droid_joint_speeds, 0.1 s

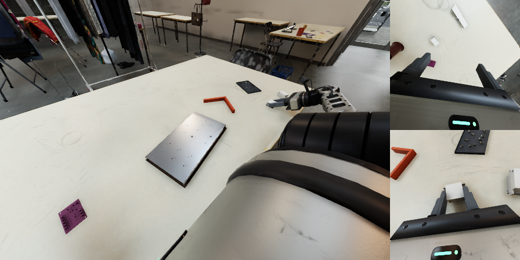R joints 149 120 -122 38 -68 71 -84, 236 -765 20, 82 0 -57, 0 -100 0, 37. L joints 125 68 -97 115 -80 103 -23, 394 312 265, 22 10 -97, 91 33 24, 110. Torso joints 308. Base. Head -43 46. Camera 99 -55 422, 51 -48 -72, -69 -73 0

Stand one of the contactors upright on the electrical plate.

[0.00, 0.00, 0.00, 0.00, 0.00, 0.00, 0.00, 1.00, 0.00, 0.00, 0.00, 0.00, 0.00, 0.00, 0.00, 0.32, 0.000, 0.000, 0.000, 0.00, 0.00, 0.00]
